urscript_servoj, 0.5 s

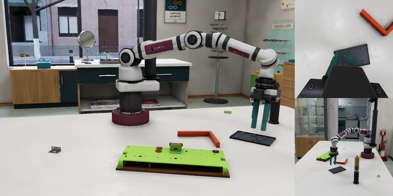R joints -50 69 40 -34 87 95, 384 403 65, 9 -13 -99, -92 -38 -3, 29. Camera 1318 -231 385, -95 22 -20, 23 97 1
servoj([-0.8754, 1.2063, 0.7015, -0.6006, 1.5203, 1.6582])
rq_move(162)

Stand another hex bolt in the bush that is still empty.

servoj([-0.8607, 1.2365, 0.6769, -0.4498, 1.4734, 1.9275])
